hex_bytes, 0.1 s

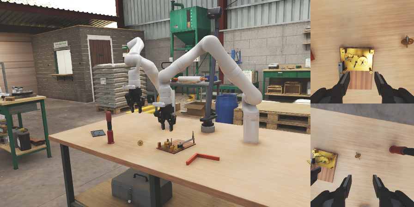R -137 304 1528, 0 100 0, -86 0 51, 49. L 51 404 1434, 1 100 0, -71 0 71, 56. Camera 1297, -1 18 98, 100 5 0

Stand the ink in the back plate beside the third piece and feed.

8147DC8808047E47C76157F87B37C08008007E357D
